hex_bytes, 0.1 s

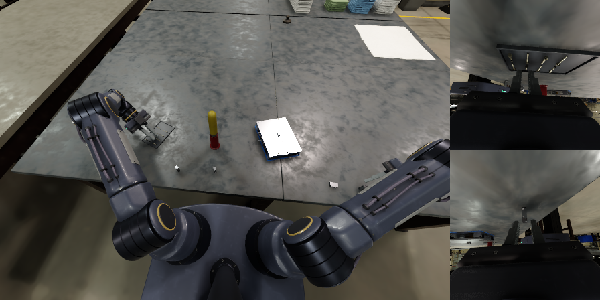R 586 646 222, -69 71 -17, 24 0 -97, 24. L -345 662 472, 61 70 -36, 51 0 86, 13. Base. Camera 692, 0 86 51, 100 0 0

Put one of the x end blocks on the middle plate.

83580383180A80180BC91800800800800800800E14800800800
